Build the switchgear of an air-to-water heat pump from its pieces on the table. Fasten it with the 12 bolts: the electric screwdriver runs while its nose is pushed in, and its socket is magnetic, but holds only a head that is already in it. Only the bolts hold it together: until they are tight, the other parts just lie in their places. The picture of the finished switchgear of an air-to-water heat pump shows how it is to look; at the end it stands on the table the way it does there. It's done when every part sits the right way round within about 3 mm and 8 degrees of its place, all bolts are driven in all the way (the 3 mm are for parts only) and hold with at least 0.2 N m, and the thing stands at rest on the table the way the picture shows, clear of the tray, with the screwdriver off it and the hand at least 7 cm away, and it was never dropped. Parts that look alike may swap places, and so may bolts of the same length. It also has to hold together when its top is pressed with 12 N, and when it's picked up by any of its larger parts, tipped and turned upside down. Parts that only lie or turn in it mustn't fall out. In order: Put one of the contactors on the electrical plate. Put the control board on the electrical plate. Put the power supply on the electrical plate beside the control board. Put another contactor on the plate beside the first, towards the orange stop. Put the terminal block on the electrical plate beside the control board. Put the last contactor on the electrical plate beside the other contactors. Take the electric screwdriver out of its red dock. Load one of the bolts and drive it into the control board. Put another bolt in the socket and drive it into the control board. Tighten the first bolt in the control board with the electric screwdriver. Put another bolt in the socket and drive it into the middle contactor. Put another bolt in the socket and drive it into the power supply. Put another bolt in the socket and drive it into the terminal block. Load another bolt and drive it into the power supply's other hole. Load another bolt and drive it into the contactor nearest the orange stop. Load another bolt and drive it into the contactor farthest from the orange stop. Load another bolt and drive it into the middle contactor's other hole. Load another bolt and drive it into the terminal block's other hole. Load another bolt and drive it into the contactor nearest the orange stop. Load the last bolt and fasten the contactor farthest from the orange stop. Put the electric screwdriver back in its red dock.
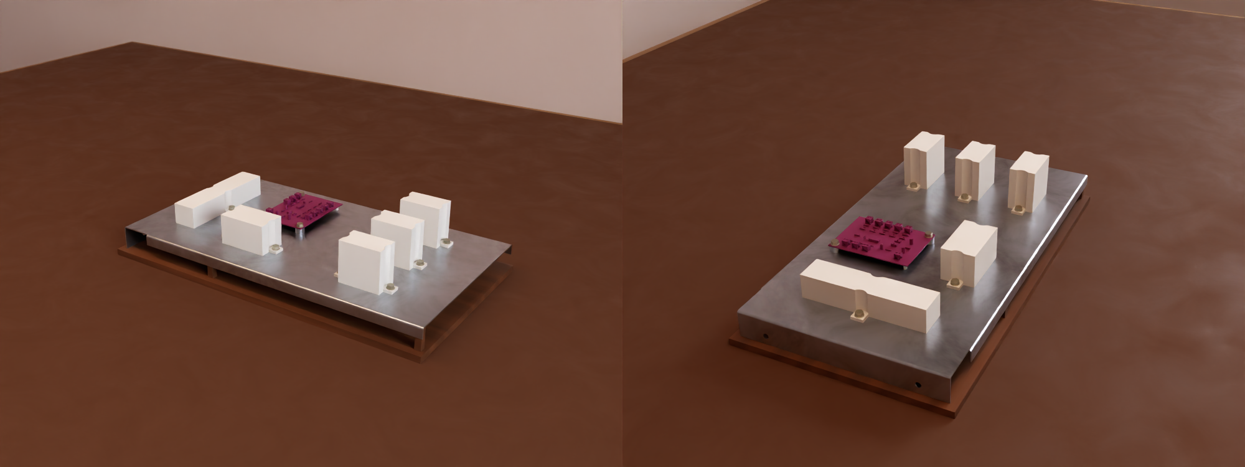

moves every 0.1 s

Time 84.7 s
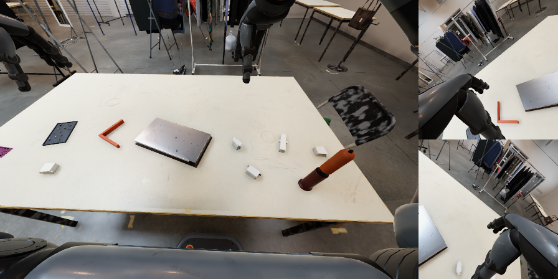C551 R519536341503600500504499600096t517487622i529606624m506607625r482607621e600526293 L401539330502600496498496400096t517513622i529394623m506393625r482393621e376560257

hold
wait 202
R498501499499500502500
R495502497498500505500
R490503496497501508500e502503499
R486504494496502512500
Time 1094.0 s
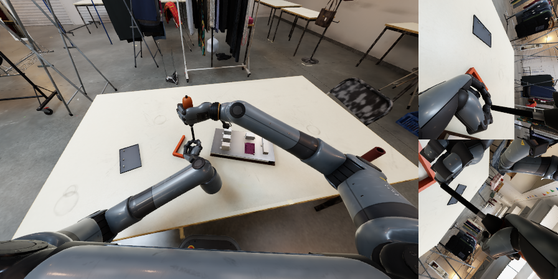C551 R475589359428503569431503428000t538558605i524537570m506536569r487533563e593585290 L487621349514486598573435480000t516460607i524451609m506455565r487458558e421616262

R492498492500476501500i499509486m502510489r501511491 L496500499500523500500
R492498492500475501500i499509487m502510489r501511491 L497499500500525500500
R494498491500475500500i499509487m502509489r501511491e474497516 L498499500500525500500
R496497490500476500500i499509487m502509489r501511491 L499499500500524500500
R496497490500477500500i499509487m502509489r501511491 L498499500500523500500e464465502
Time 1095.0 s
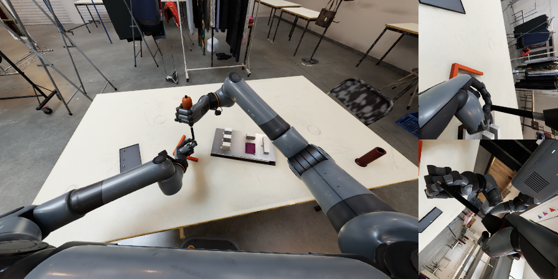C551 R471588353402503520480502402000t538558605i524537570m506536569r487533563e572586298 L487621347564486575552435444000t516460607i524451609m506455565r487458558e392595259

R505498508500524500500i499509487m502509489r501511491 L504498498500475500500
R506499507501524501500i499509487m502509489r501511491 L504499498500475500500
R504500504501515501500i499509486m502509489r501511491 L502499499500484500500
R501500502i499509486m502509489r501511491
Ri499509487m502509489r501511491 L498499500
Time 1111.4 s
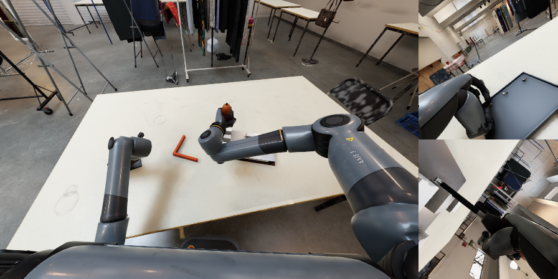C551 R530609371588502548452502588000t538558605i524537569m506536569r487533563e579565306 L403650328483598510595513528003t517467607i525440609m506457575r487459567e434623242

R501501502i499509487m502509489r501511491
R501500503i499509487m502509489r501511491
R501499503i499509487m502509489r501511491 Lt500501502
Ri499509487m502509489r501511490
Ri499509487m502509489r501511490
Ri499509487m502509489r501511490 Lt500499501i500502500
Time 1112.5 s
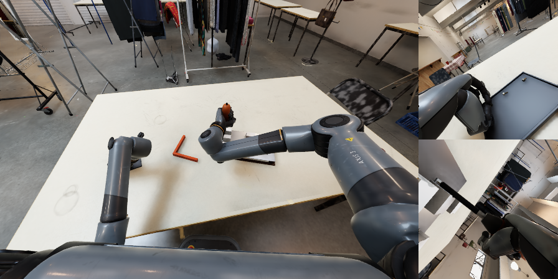C551 R530609372588502548452503588000t538558605i524537569m506536569r487533563e579565306 L403650328483598511595513528000t517462607i525447609m506457575r487459567e434623242

Ri499509487m502509489r501511490 Lt500497500i500503500
R500500500i499509487m502509489r501511490 Lt500497500
R499501498i499509487m502509489r501511490 Lt500500499i500501499r500500499
R499501498i499509487m502509489r501511490 Lt501499498i500504497m500500497r500500497
Ri499509487m502509489r501511491
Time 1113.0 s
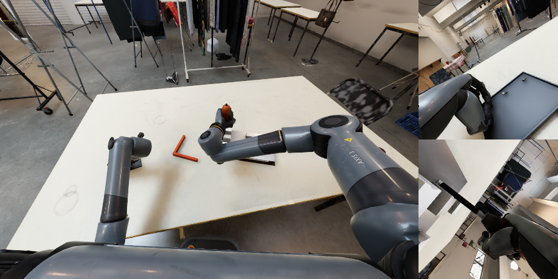C551 R530610371588502548452503588000t538558605i524537570m506536569r487533563e578565306 L403651328483598510595513528000t517461607i524449609m506456574r487459566e434623242

Ri499509487m502509489r501511491 L500499500t501498499m500500497r500500497
Ri499509487m502509489r501511491 L500496501m500500497r500500497
Ri499509486m502509489r501511491 L500492501i500503499m500500497r500500497
Ri499509486m502509489r501511491 L500489499m500500497r500500497
Ri499509487m502509489r501511491 L500487499m500500497r500500497
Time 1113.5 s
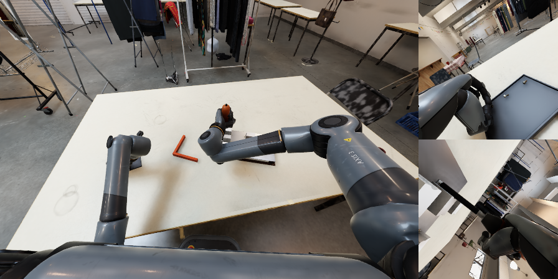C551 R530610371588501548452503588000t538558605i524537569m506536569r487533563e578565305 L403648328483598510595513528000t517461607i524450609m506456569r487459561e433623242

Ri499509487m502509489r501511491 L500485500m500500497r500499498
Ri499509487m502509489r501511491 L500486500t501497499r500499498
Ri499509486m502509489r501511491 L500489500m500499498r500499499
Ri499509486m502509489r501511491 L501493500
Ri499509487m502509489r501511491
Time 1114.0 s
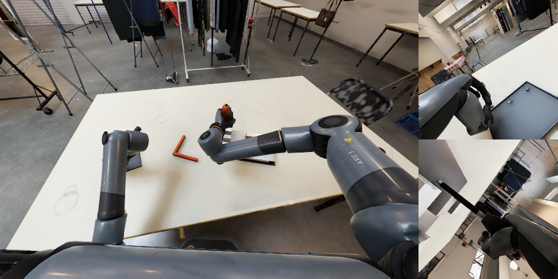C551 R530610371588501548452503588000t538558605i524537569m506536569r487533563e578565306 L403641328483598510595513528000t517461607i524450609m506455565r487458558e433623244

Ri499509487m502509489r501511491 L500499500
Ri499509487m502509489r501511491
Ri499509486m502509489r501511490
Ri499509486m502509489r501511490
Ri499509487m502509489r501511491
Ri499509487m502509489r501511491
Ri499509487m502509489r501511491 L500500499
Ri499509487m502509489r501511491
Ri499509487m502509489r501511491
Ri499509486m502509489r501511491
Ri499509486m502509489r501511491
Ri499509487m502509489r501511491
Ri499509487m502509489r501511491
Ri499509487m502509489r501511491
Ri499509487m502509489r501511491
Ri499509486m502509489r501511491
Ri499509486m502509489r501511490
Ri499509487m502509489r501511490
Ri499509487m502509489r501511491
Ri499509487m502509489r501511491
Ri499509487m502509489r501511491
Ri499509487m502509489r501511491
Ri499509487m502509489r501511491
Ri499509486m502509489r501511491
Ri499509486m502509489r501511491
Ri499509487m502509489r501511491
Ri499509487m502509489r501511491
Ri499509487m502509489r501511491
Ri499509487m502509489r501511490 L500499500
R501501500i499509487m502509489r501511490 L500495500
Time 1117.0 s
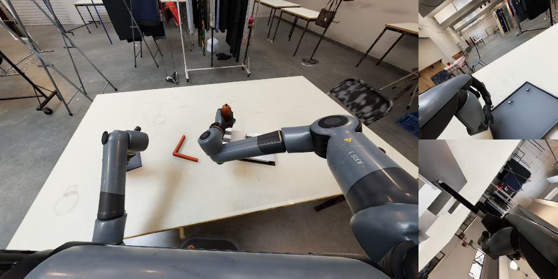C551 R530610371588501548452503588000t538558605i524537570m506536569r487533563e578565306 L403641328483598510595513528000t517461607i524450609m506455565r487458558e433623244

R502503501i499509487m502509489r501511491 L499490499
R502504501i499509487m502509489r501511491 L499482499
R502505501i499509487m502509489r501511491 L502476501502500500500e507501507
R502505501i499509487m502509489r501511490 L513474503508502501500
R502505500i499509487m502509489r501511490 L526477505514504502500
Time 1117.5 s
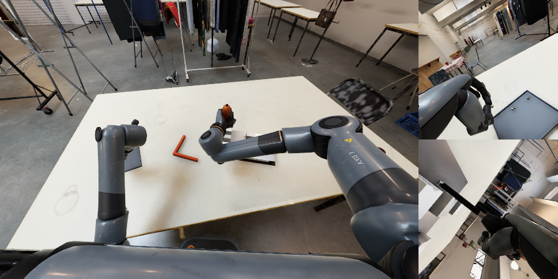C551 R531610372588503548452502588000t538558605i524537569m506536569r487533563e579566306 L407630329483597519596512527000t517461607i524450609m506455565r487458558e435623246

R501505500i499509487m502509489r501511490 L537487506521506503500
Ri499509487m502509489r501511491 L544497507525508502500
Ri499509487m502509489r501511491 L545502507527509500500e508500460
R501504500i499509487m502509489r501511491 L544502508527509498500e487496465
Ri499509487m502509489r501511491 L545502509527510495500e473494474
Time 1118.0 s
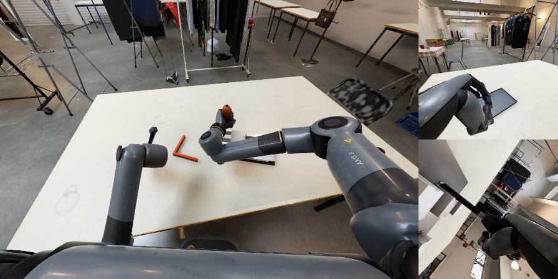C551 R531611372588503548452502588000t538558605i524537570m506536569r487533563e578566306 L430628335488577563599502516000t517461607i524450609m506455565r487458558e438624230

Ri499509486m502509489r501511490 L546503509526511492500
Ri499509486m502509489r501511490 L546504510524511489500t501497499i500503498e493495479
R501503500i499509487m502509489r501511491 L545503511523511487500
Ri499509487m502509489r501511491 L542502511521511484500
R501504501i499509487m503509489r501511491 L540502510519512482500t501497499
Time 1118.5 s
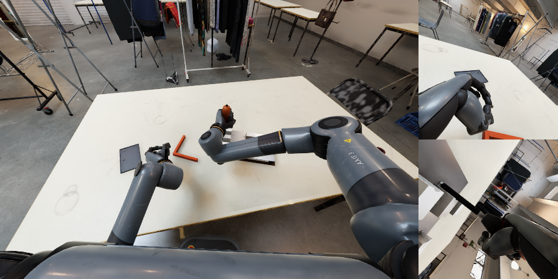C551 R531611372588503548452502588000t538558605i524537570m506536569r487533563e578566306 L455626341517542589597477492000t517461607i524450609m506455565r487458558e433621219

Ri499509487m503509489r501511491 L541502510518512480500
Ri499509487m503509489r501511491 L541503511516512479500
Ri499509486m503509489r501511490 L539503511514512478500
Ri499509487m503509489r501511490 L538504510512513478500
R501504500i499509487m503509489r501511490 L535504509511512479500
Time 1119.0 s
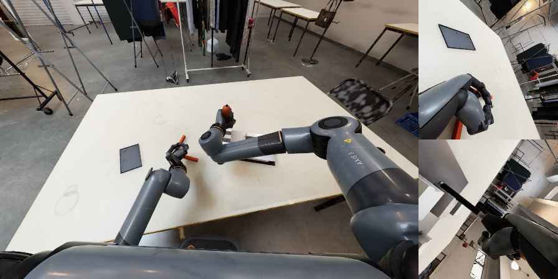C551 R531611372588503548452502588000t538558605i524537570m506536569r487533563e579566306 L477625346546504589577448462000t517461607i524450609m506455565r487458558e433620217

R501505500i499509487m503509489r501511491 L530503509509510481500
Ri499509487m503509489r501511491 L523503507506507486500t501497499
Ri499509487m503509488r501511491 L515503505504505492500
Ri499509487m503509488r501511491
Ri499509487m503509489r501511491 L501501501
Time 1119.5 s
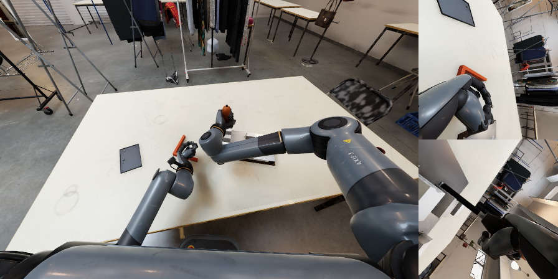C551 R531611372588503548452502588000t538558605i524537570m506536569r487533563e578566306 L486625347554487583562439451000t517461607i524450609m506455565r487458558e433621219

Ri499509487m503509489r501511491 L500500501500500500500
R501504500i499509487m503509489r501511491
R501505500i499509487m503509489r501511490
Ri499509487m503509489r501511490
Ri499509487m503509489r501511491
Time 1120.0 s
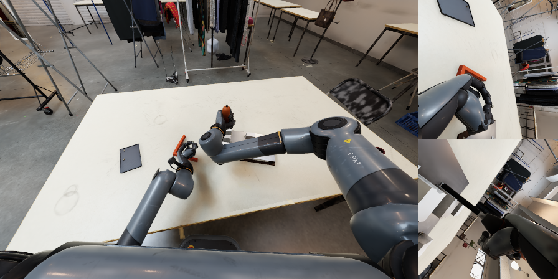C551 R531612372588503548452502588000t538558605i524537570m506537569r487533563e578566306 L486625348554487583562439450000t517461607i524450609m506455565r487458558e433621219

R501504501i499509487m503509489r501511491
Ri499509486m503509488r501511490
Ri499509486m503509488r501511490
R501504500i499509486m503509488r501511490
Ri499509486m503509488r501511490
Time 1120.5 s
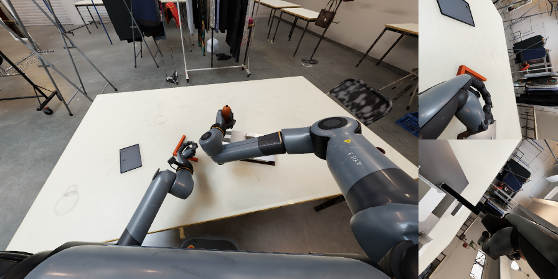C551 R531612372588503548452502588000t538558605i524537570m506536569r487533563e578566306 L486625348554487583562440450000t517461607i524450609m506455565r487458558e433621220

Ri499509486m503509489r501511490
Ri499509486m503509489r501511490
Ri499509486m503509489r501511491
Ri499509486m503509489r501511491
Ri499509486m503509489r501511491
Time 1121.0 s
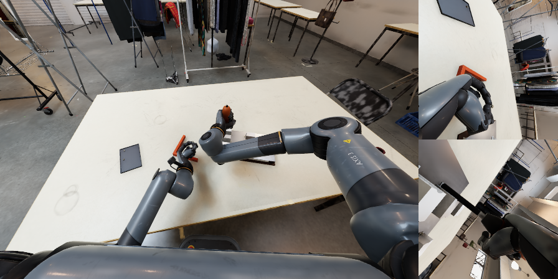C551 R531612372588503548452502588000t538558605i524537570m506536569r487533563e578566306 L486625348554487583562440450000t517461607i524450609m506455565r487458558e433621220

Ri499509487m503509489r501511490
Ri499509487m503509489r501511490
Ri499509486m503509489r501511490
Ri499509486m503509489r501511491
Ri499509487m503509489r501511491
Ri499509487m503509489r501511491
R500503500i499509487m503509489r501511491
R499495499i499509486m503509489r501511490
R499488498i499509486m503509489r501511490
R499489499i499509486m503509489r501511491 Lt501496498
R499494499i499509487m503509489r501511491
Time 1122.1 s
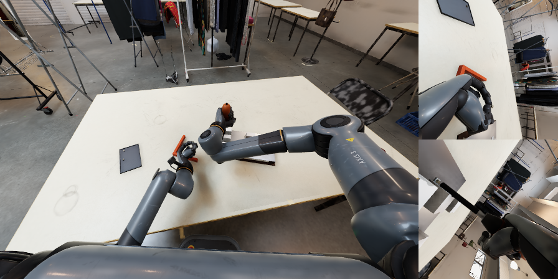C551 R530608371588502548452503588000t538558605i524537569m506536569r487533563e579565305 L486625347554487583562439451000t517461607i524450609m506455565r487458558e433621219

Ri499509487m503509489r501511491
Ri499509487m503509489r501511491
Ri499509486m503509489r501511491
Ri499509486m503509489r501511491
Ri499509487m503509489r501511491
Ri499509487m503509489r501511491
Ri499509487m502509489r501511491
Ri499509486m502509489r501511491
Ri499509486m502509489r501511491
Ri499509486m502509489r501511491
Ri499509487m502509489r501511491
Ri499509487m502509489r501511491
Ri499509486m502509489r501511491
Ri499509486m502509489r501511491
Ri499509487m502509489r501511491
Ri499509487m502509489r501511491
Ri499509486m502509489r501511491
Ri499509486m502509489r501511491
Ri499509487m502509489r501511491
Ri499509487m502509489r501511491
Ri499509486m502509489r501511491
Ri499509486m502509489r501511491
Ri499509487m502509489r501511491
Ri499509487m502509489r501511491
Ri499509486m502509489r501511491
Ri499509486m502509489r501511491
Ri499509487m502510489r501511491
Ri499509487m502510489r501511491
Ri499509486m502509489r501511491
Ri499509486m502509489r501511491
Ri499509486m502509489r501511491
Ri499509487m502509489r501511491
Ri499509487m502509489r501511491
Ri499509486m502509489r501511491
Ri499509486m502509489r501511491
Ri499509486m502509489r501511491
Ri499509486m502509489r501511491
Ri499509486m502509489r501511491
Ri499509486m502509489r501511491
Ri499509487m502509489r501511491
Ri499509487m502509489r501511491
Ri499509486m503509489r501511491
Ri499509486m503509489r501511491
Ri499509486m503509489r501511491
Ri499509486m503509489r501511491
Ri499509486m503509489r501511491
Ri499509486m503509489r501511491
Ri499509486m503509489r501511491
Ri499509487m503509489r501511491
Ri499509487m503509489r501511491
Ri499509486m503509489r501511491
Ri499509486m503509489r501511491
Ri499509486m503509489r501511491
Ri499509486m503509489r501511491
Ri499509486m503509489r501511491
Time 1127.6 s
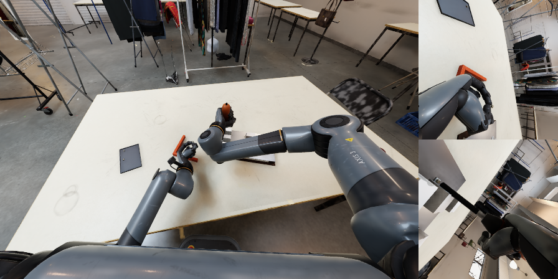C551 R530608371588501548452502588000t538558605i524537570m506536569r487533563e579565305 L486625347554487583562439451000t517461607i524450609m506455565r487458558e433621219

R500496499i499509486m503509489r501511491e500495501
R500490499i499509486m503509489r501511491
R499482500i499509487m503509489r501511491
R499474499499500501500i499509487m503509489r501511491
R496470498495499500500i499509486m503509489r501511491
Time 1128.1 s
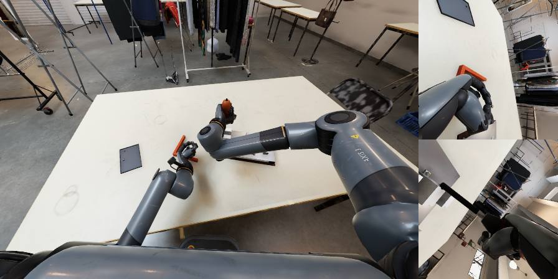C551 R530602371588501548452503588000t538558605i524537570m506536569r487533563e580561306 L486625347554487583562439451000t517461607i524450609m506455565r487458558e433621219

R490475496485495498500i499509486m503509489r501511491e507479501
R484483495476491496500i499509486m503509489r501511491
R480489494472489496500i499509486m503509489r501511491
R479493494471489496500i499509486m503509489r501511491
R479494494470489496500i499509486m503509489r501511491
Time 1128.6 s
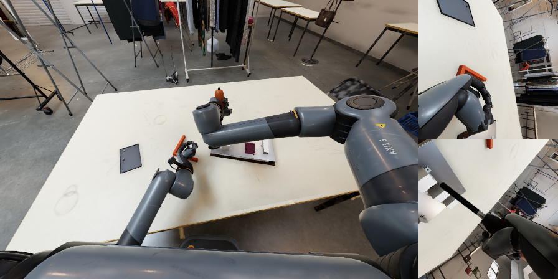C551 R522592367580517557442541570000t538558605i524537570m506536569r487533563e582551306 L486625347554487583562439451000t517461607i524450609m506455565r487458558e433621219

R479494494471488496500i499509486m503509489r501511491e494483503
R479493494472486498500i499509486m503509489r501511491
R479492493473483500500i499509486m503509489r501511491
R479492493475481502500i499509486m503509489r501511491
R479492493478479504500i499509486m503509489r501511491
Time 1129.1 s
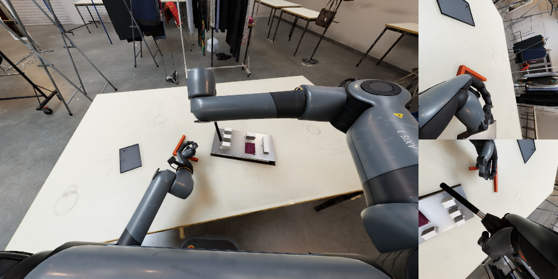C551 R512588363564544563431569523000t538558605i524537570m506537569r487533563e579544307 L486625347554487583562439451000t517461607i524450609m506455565r487458558e433621219

R480493493480477507500i499509486m503509489r501511491
R481494494482476509500i499509487m503509489r501511491
R483494495484475511500i499509487m503509489r501511491
R483493495487475514500i499509486m503509489r501511491
R482494494490475516500i499509486m503509489r501511491
